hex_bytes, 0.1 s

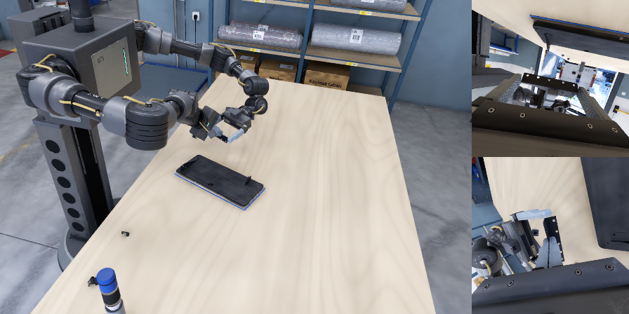R -25 677 1083, 51 68 52, -48 73 -49, 0. L -22 688 1097, -68 23 -69, 71 0 -70, 110. Base. Camera 1575, 3 59 81, 100 -6 0

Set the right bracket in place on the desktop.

800800800800800800FF77FF7FE7EA800800800000800800800
